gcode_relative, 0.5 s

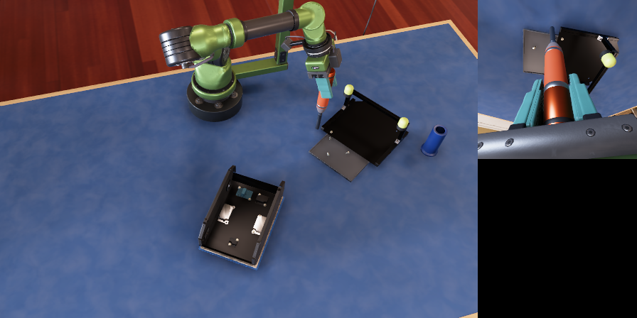R 207 262 200, 21 28 -94, -82 58 -1, 34. Camera 962 -178 1086, -55 15 -82, 26 97 0

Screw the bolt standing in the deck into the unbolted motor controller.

G91 G1 X2.1 Y15.4 Z-3.6 A0.0 B0.0 C0.0 S0.3
